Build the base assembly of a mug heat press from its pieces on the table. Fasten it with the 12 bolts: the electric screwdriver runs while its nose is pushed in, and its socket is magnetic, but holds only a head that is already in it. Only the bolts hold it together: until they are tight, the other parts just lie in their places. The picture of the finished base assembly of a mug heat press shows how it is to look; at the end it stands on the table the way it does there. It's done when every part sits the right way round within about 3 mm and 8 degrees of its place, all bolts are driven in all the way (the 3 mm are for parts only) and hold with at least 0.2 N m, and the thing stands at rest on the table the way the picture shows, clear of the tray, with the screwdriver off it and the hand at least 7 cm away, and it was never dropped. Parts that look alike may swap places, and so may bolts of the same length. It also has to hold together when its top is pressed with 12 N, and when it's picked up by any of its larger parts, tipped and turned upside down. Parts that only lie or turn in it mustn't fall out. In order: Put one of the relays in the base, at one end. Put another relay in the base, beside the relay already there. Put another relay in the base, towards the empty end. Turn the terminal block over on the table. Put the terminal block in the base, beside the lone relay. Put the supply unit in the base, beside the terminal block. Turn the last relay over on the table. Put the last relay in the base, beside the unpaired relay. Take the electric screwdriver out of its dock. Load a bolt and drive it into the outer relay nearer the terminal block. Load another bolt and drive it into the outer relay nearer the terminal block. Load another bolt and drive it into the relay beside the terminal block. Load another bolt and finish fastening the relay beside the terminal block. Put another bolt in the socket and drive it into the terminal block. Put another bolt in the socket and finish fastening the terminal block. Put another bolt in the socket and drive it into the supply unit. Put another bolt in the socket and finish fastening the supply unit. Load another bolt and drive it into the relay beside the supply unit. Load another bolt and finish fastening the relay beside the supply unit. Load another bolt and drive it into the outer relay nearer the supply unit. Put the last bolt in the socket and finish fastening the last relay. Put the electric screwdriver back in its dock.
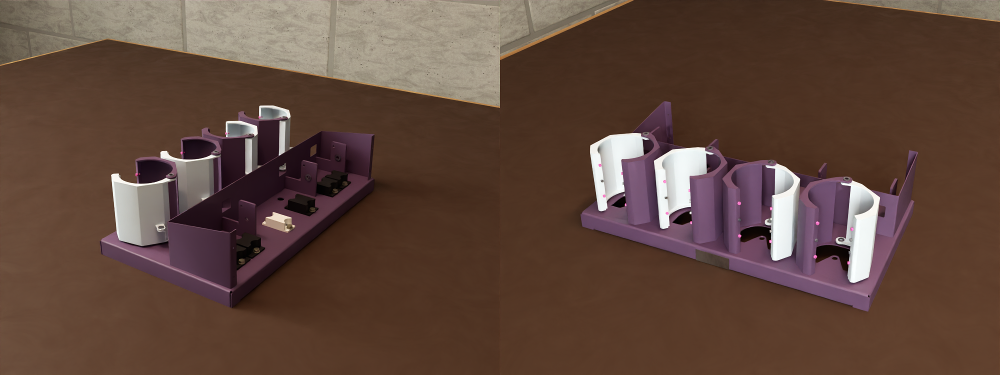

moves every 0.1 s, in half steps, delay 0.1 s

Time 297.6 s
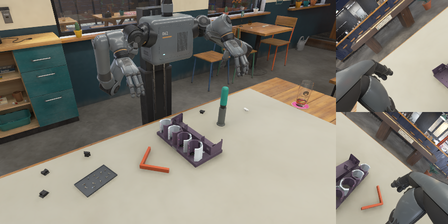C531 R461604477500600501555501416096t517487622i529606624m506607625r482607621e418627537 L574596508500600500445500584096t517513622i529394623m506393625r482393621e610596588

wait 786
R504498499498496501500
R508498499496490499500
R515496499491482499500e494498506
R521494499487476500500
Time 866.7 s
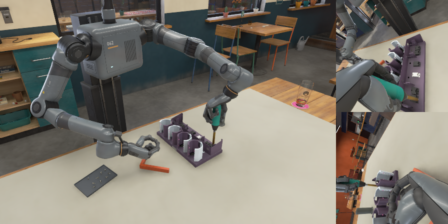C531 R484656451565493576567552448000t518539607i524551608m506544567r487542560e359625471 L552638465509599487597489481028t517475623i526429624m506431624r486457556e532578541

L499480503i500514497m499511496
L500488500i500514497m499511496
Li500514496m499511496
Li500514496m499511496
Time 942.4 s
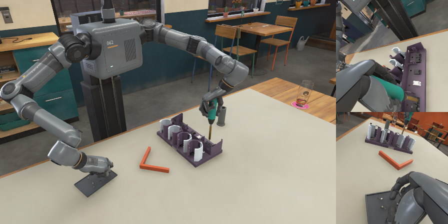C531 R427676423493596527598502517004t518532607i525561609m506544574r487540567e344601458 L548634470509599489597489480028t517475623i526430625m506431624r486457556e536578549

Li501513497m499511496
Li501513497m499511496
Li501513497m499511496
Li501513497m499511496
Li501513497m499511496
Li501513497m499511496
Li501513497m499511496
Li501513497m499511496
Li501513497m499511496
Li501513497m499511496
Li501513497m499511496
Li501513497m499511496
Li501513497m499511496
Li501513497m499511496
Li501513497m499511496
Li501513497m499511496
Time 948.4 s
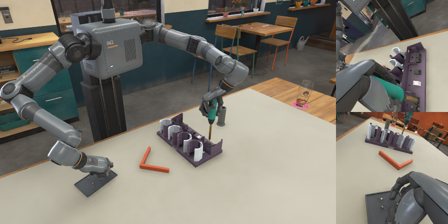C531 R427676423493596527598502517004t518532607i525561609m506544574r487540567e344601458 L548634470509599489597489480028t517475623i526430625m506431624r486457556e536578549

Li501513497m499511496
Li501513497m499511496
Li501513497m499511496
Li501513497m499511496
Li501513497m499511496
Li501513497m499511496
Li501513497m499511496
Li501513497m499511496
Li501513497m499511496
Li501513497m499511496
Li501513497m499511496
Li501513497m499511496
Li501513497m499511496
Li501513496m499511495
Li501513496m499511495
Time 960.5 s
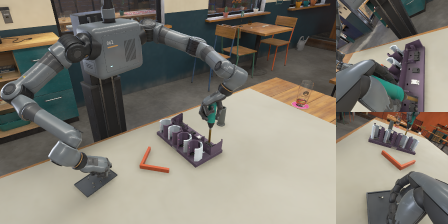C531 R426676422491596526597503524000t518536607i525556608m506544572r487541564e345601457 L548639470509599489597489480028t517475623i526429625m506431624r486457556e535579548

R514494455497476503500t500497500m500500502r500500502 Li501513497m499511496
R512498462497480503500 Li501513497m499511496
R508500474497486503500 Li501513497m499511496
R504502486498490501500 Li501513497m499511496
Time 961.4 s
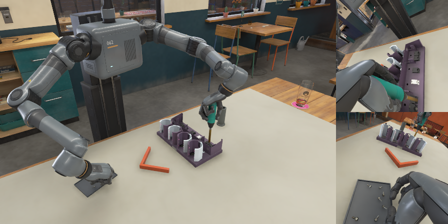C531 R429676411484596521590506542004t517532608i525561609m506544575r487541567e357603448 L548639470509599489597489480028t517475623i526429625m506431624r486457556e535579548

Li501513497m499511496
Li501513497m499511496
R497504503 Li501513497m499511496
R496510506 Li501513497m499511496
R494516508 Li501513497m499511496
R494520508 Li501513497m499511496
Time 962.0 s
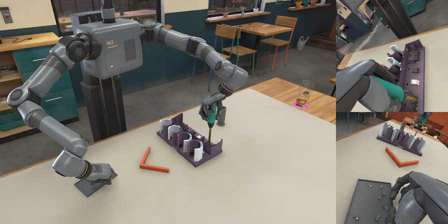C531 R429677412484596521590506542004t517532608i525561609m506544575r487541567e356603448 L548639470509599489597489480028t517475623i526429625m506431624r486457556e535579548

R494520506 Li501513497m499511496
R497516503 Li501513497m499511496
R499510503 Li501513497m499511496
R501506502 Li501513497m499511496
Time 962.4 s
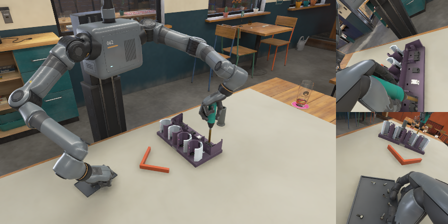C531 R428681413484596521590506542004t517532608i525561609m506544575r487541567e357604449 L548639470509599489597489480028t517475623i526429625m506431624r486457556e535579548

Li501513497m499511496
Li501513497m499511496
Rt500504500i500497500 L500498500i501513497m499511496
Rt500506500i500496500 Li501513497m499511496
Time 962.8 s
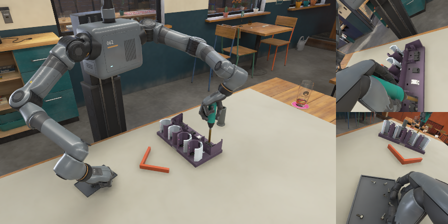C531 R428681413484597520590506542004t518531607i525561608m506544575r487541567e357605449 L548639470509599489597489480028t517475623i526429625m506431624r486457556e535579548

R500504500i500496500 Li501513497m499511496
Ri500496501 Li501513497m499511496
Ri500496501 Li501513497m499511496
Rt499502501i499496501 Li501513497m499511496
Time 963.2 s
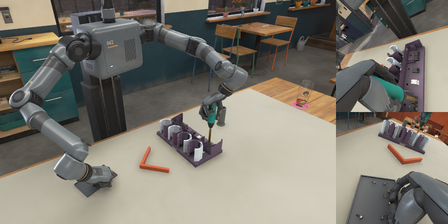C531 R428682413484597520590506542000t518537607i525556608m506544575r487541567e357605449 L548639470509599489597489480028t517475623i526429625m506431624r486457556e535579548

Ri499495500 Li501513497m499511496
Rt500503500 Li501513497m499511496
Rt500503501i500498500 Li501513497m499511496
Rt500499500i500499499 Li501513497m499511496
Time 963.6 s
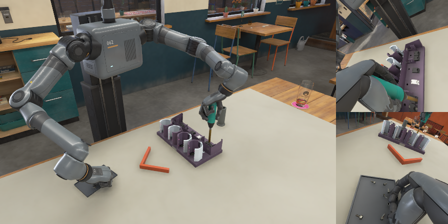C531 R428681413484597520590506542000t518539607i524551609m506544575r487541567e357605449 L548639470509599488597489480028t517475623i526429625m506431624r486457556e535579548

R498504501t500501499i500498498m500500497r500500498 Li501513497m499511496
Rr500500497 Li501513497m499511496
Rt500502500i500497499m500500497 Li501513497m499511496
R498500501m500500497r500500497 Li501513497m499511496
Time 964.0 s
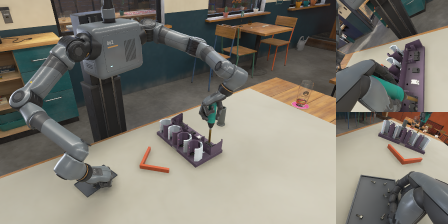C531 R428682413484597520590506542000t518539606i524551608m506544573r487541565e357605449 L548639470509599489597489480028t517475623i526429625m506431624r486457556e535579548

R498498501m500500497r500500497 Li501513497m499511496
R498496501m500500497 Li501513497m499511496
R500492500r500501498 Li501513497m499511496
R500486500 Li501513497m499511496
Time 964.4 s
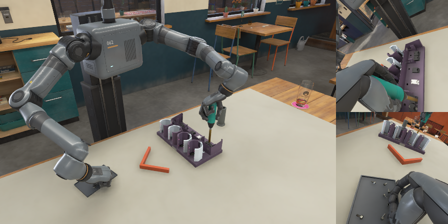C531 R428681413484597520590506542000t517539607i524551609m506544569r487541561e356604449 L548639470509599489597489480028t517475623i526429625m506431624r486457556e535579548

R500484500m500500499 Li501513497m499511496
R498486501e494488494 Li501513497m499511496
R498488501 Li501513497m499511496
Li501513497m499511496
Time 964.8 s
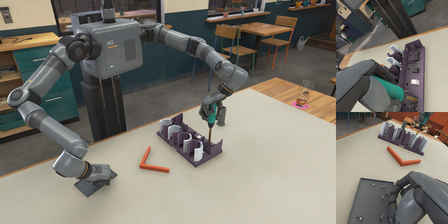C531 R428678413484597520590506542000t517539607i524551609m506544568r487542560e356603448 L548639470509599489597489480028t517475623i526429625m506431624r486457556e535579548

Li501513497m499511496
Li501513497m499511496
Li501513497m499511496
Li501513497m499511496
Li501513497m499511496
Li501513497m499511496
Li501513497m499511496
Li501513497m499511496
Li501513497m499511496
Li501513497m499511496
Li501513497m499511496
Rt501502499 Li501513497m499511496
Li501513497m499511496
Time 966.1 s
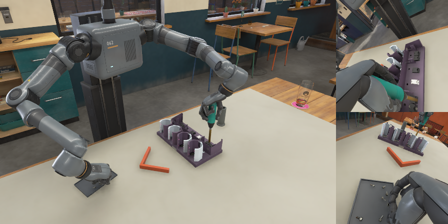C531 R428678413484597521590506542000t517539607i524551609m506544568r487542560e355602448 L548639470509599489597489480028t517475623i526429625m506431624r486457556e535580548

Li501513497m499511496
Li501513497m499511496
Li501513497m499511496
Li501513497m499511496
Li501513497m499511496
Li501513497m499511496
Li501513497m499511496
Li501513497m499511496
Li501513497m499511496
Li501513497m499511496
Li501513497m499511496
Li501513497m499511496
Li501513497m499511496
Li501513497m499511496
Li501513497m499511496
Li501513497m499511496
Li501513497m499511496
Li501513497m499511496
Li501513497m499511496
R503494501501504502500 Li501513497m499511496
R505488502502508506500 L500498500i501513497m499511496
R511482507506514511500 L500502500i501513497m499511496
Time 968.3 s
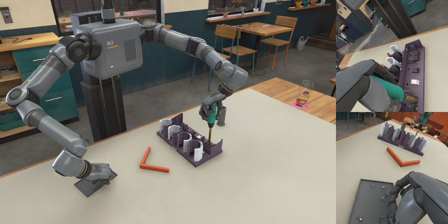C531 R428677413483596521591507541000t517539607i524551609m506544568r487542560e355602448 L548639470509599489597489480028t517475623i526429625m506431624r486457556e535580548

R518474511512522515500 L498506501i501514497m499511496
R529470515515528520500 L499508503i501513497m499511496
R536468519521534522500 L501512502i501513497m499511496
R541470522522536522500 L502512499i501513497m499511496
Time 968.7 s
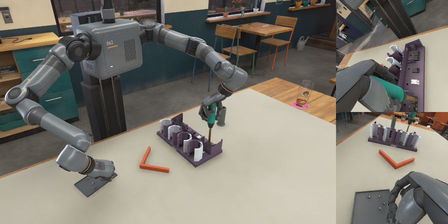C531 R432672416477592531595514528000t517539607i524551609m506544568r487542560e356601446 L547639470509599488597489480028t517475623i526430625m506431624r486457556e535580548

R545474525524536519500 L500512500i501513497m499511496
R545478527527538518500 Li501513497m499511496
R545478525527538516500 Li501513497m499511496
R545480525528538514500 L503510501i501513497m499511496
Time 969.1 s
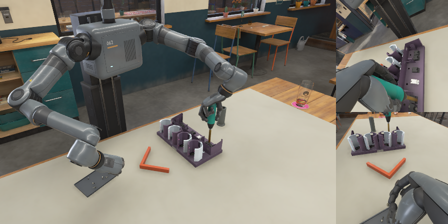C531 R441666422476580554596526505000t517539607i524551609m506544568r487542560e360602444 L547640470509599488597489480028t517475623i526430625m506431624r486457556e535580548

R543484527530538513500 Li501513497m499511496
R543486527531536510500 Li501513497m499511496
R543484527530536508500 Li501513497m499511496
R544486529531538504500 Li501513497m499511496
